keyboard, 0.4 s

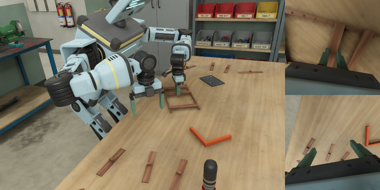R -14 501 818, 0 100 0, 95 0 32, 110. L 165 656 1240, 0 100 0, -8 0 100, 24. Base. Camera 674, -3 47 88, 100 7 0

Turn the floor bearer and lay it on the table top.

L> f4 z20
